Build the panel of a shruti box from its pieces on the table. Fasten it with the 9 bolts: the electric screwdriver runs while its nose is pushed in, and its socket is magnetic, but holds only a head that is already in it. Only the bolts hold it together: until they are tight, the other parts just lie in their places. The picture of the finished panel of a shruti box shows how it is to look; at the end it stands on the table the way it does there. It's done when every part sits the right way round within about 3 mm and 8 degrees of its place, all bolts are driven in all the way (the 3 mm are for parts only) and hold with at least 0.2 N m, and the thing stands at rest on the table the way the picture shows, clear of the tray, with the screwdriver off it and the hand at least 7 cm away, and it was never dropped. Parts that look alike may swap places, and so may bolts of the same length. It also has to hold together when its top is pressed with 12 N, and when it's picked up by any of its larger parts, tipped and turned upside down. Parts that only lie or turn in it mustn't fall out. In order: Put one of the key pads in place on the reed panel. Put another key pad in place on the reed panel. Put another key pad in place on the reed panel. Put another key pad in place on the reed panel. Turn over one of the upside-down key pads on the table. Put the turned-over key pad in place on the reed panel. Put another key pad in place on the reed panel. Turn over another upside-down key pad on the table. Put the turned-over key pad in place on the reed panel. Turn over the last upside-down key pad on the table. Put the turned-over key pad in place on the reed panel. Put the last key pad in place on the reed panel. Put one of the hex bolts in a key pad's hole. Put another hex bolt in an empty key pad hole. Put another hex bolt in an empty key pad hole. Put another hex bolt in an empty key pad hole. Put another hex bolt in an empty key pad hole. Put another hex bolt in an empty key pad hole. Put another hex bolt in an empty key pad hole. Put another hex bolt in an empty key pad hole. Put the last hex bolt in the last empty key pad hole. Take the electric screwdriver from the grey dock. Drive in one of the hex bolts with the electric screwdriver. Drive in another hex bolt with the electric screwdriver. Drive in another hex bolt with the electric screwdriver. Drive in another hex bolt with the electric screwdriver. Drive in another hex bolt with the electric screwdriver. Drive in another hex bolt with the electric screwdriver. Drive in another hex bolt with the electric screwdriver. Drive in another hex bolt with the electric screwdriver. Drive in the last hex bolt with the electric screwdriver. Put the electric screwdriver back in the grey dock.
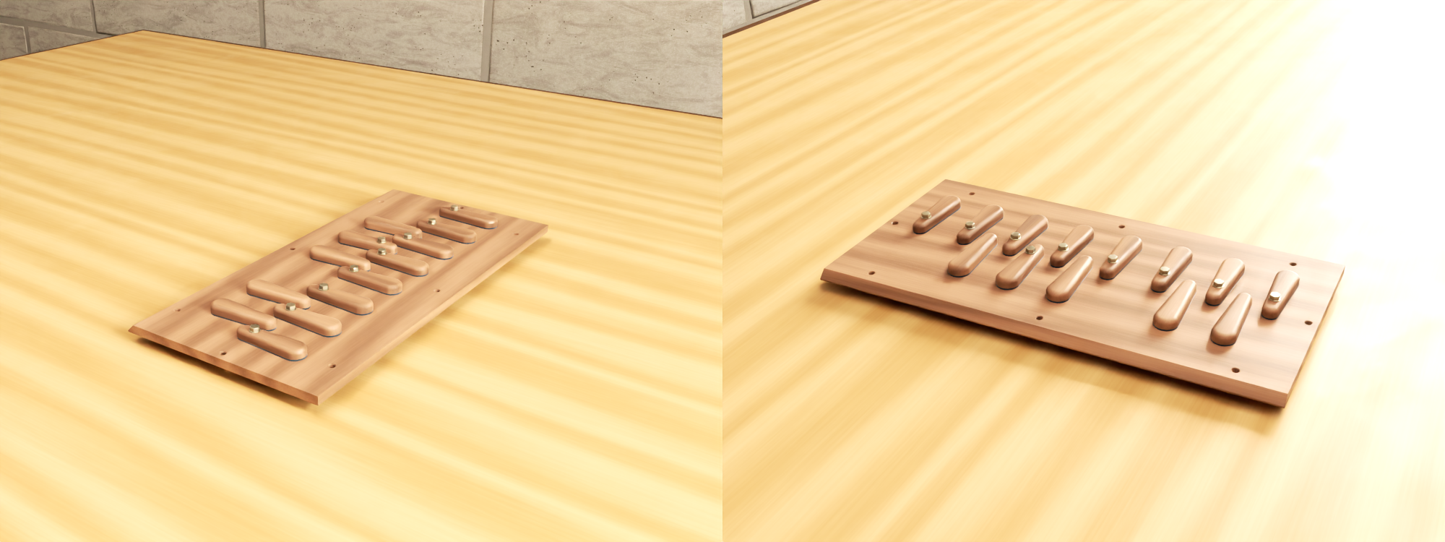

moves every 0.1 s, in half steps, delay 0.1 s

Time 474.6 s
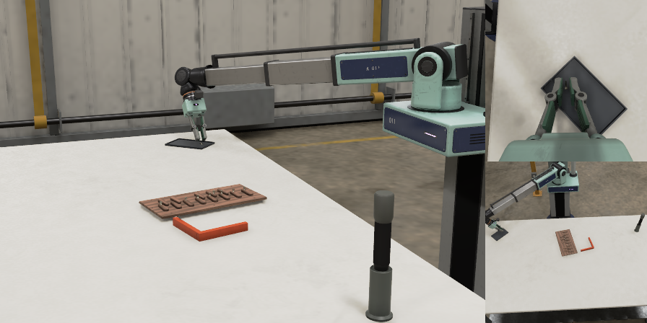C515 R463642877523583449407503463012e471593892

R503514499500496500500
R501516498
R500514500
hold
R500500500
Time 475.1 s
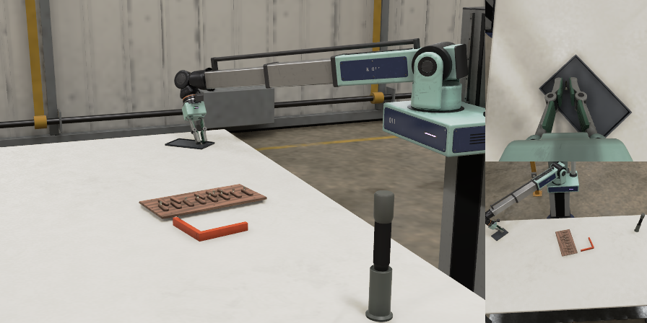C515 R463644877524583449408503461012e470595891

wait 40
R500500500500500500497
hold
hold
hold
R500500500500500500492
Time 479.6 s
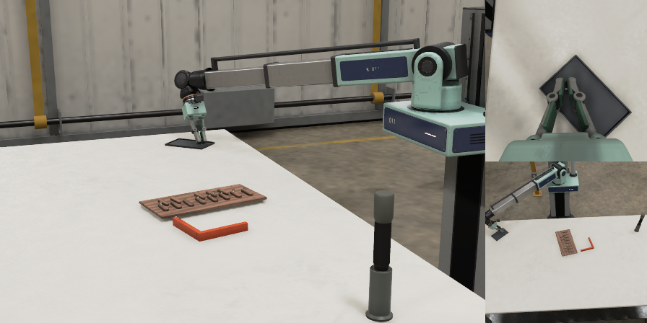C515 R463644877524583449408503461008e471595891

hold
hold
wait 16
R500494500500502500500
R500482500500506500500
R500476500500520500500
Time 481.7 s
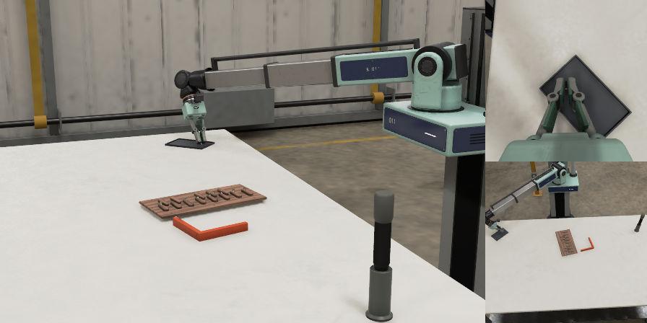C515 R463644877524583449408503462006e471594892

R499482502500544500500
R499494502500566500500
R498500504500584500500
R498502504499586502500
R497502501499580502500
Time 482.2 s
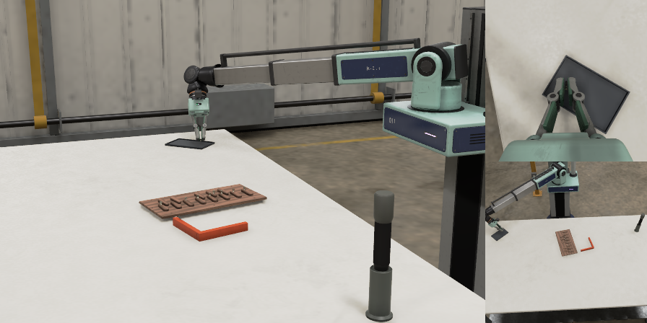C515 R463641877502583444400503502006e485592893

R499506502499560502500
R499514502500536500500
R499516502500518500500
hold
R500504500
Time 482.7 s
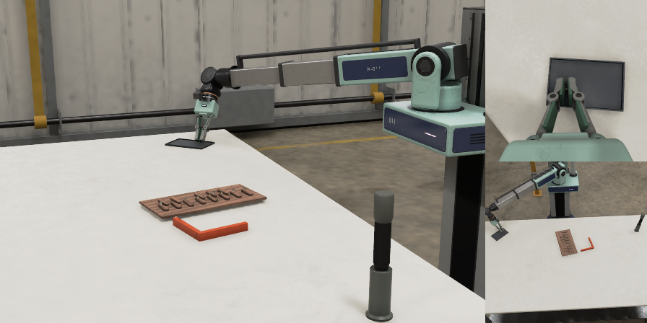C515 R463644877482583447407503536006e493594891

hold
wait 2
R500502500
R500506500
R500510500
hold
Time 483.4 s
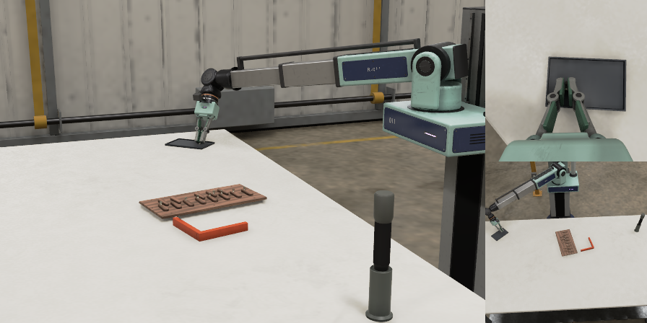C515 R463644877482583447407503537006e493595891

R500500500
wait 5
R500500500500500500506
hold
R500500500500500500514
R500500500500500500506
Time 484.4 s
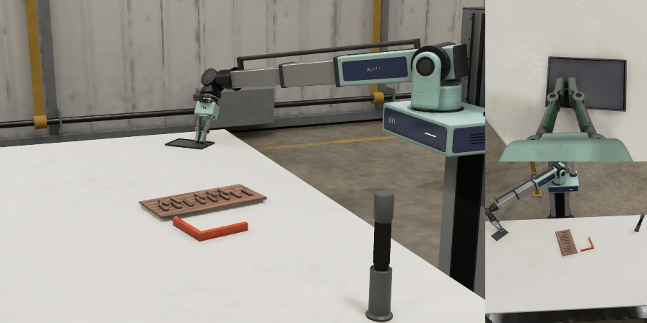C515 R463644877482583447407503537022e493594891

hold
hold
hold
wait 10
R500500500497500501500
R499500502489500504500
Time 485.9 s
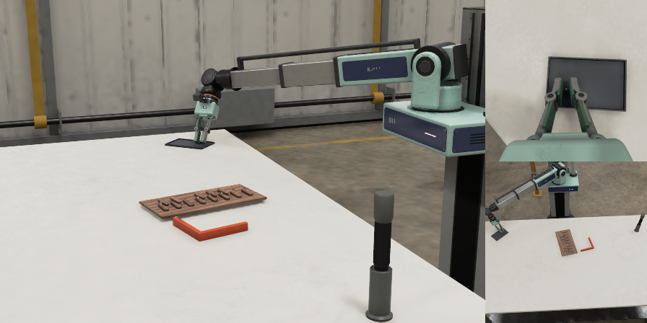C515 R463644877482583447407503537012e494595891

R501500503479500508500
R502500505468500513500
R503500508461500514500
R503500508461500516500
R501500507463500515500
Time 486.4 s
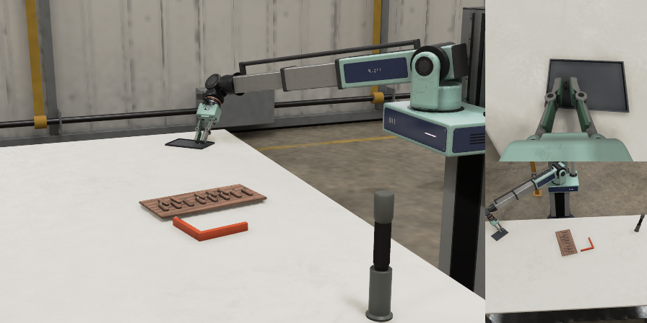C515 R464645878475567430407503536013e496603901

R502500505469500511500
R501502503479500508500
hold
hold
hold
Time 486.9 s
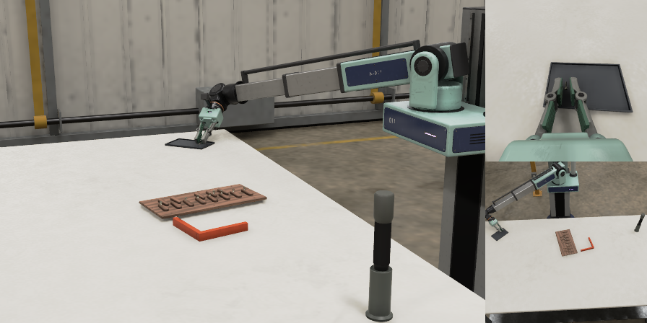C515 R464645879471555421407502536012e498609906

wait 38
R500500500498500499497
hold
hold
hold
R500500500500500500491
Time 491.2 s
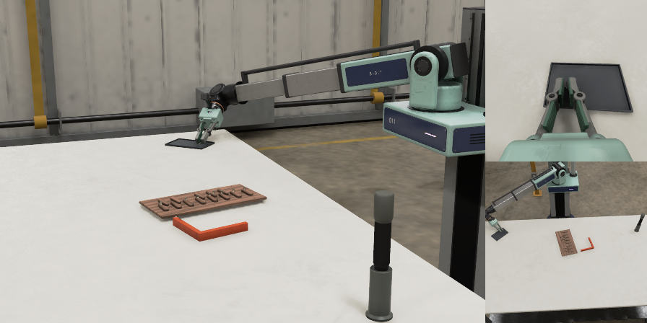C515 R464645879472554421407503536009e498609906

hold
hold
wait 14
R500494500
R501480498
R500462489503498499500
